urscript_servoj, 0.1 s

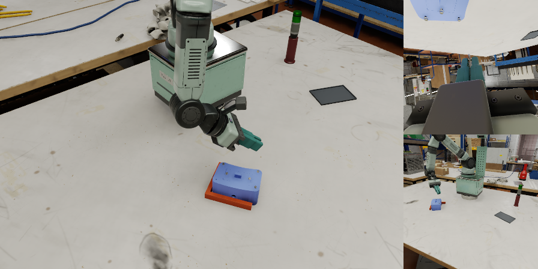R joints 33 46 -7 122 74 60 12, 389 -119 161, 38 70 -61, -88 48 0, 6. Camera 875 -688 816, -59 48 -65, 63 78 0
servoj([0.5748, 0.8099, -0.1200, 2.1369, 1.2986, 1.0475, 0.2116])
rq_move(238)

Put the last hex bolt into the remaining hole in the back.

servoj([0.7272, 0.9470, -0.1173, 2.0123, 1.2175, 1.2436, 0.1548])
rq_move(246)
